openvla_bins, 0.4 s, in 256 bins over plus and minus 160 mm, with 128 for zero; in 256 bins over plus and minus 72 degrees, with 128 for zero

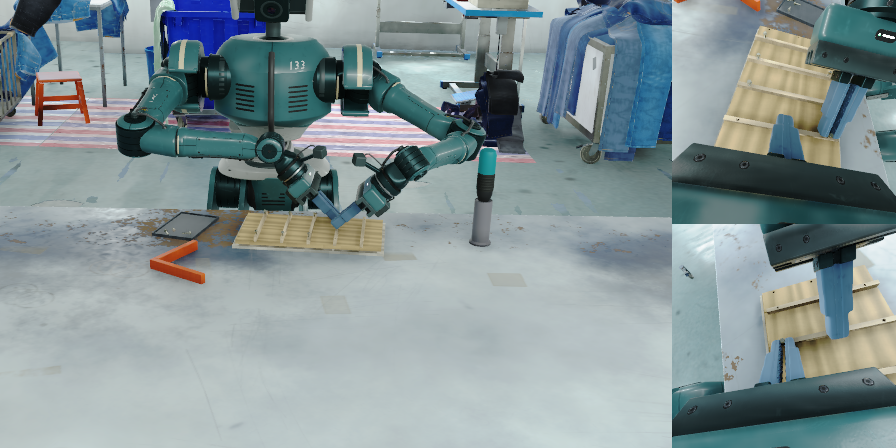R -4 -22 1974, 67 70 23, -7 37 -92, 6. L 4 -4 1908, -75 60 28, 8 -35 93, 0. Base. Camera 705, 3 -94 -35

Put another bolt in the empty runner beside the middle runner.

128 128 128 128 128 128 47 128 128 128 128 128 128 0 128 128 128
